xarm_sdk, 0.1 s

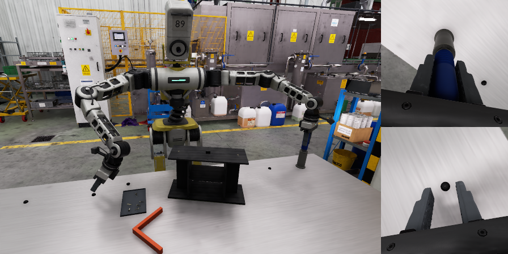R 412 -408 48, -15 -55 -82, -97 26 0, 32. L 395 623 145, 1 1 -100, 50 -87 0, 30. Base. Camera 1197 -186 570, -92 21 -34, 22 97 1
right.set_servo_cartesian([412.5, -407.8, 48.2, 180.0, -35.0, -104.9])
right.set_gripper_position(249)
left.set_servo_cartesian([394.8, 622.6, 145.3, -179.8, -0.9, 30.1])
left.set_gripper_position(228)
base.move(0.0, 0.0, 0.0)

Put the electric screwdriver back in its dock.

right.set_servo_cartesian([412.5, -407.8, 48.3, 180.0, -35.0, -104.9])
left.set_servo_cartesian([393.2, 621.4, 144.3, -179.9, -0.5, 30.0])
left.set_gripper_position(406)
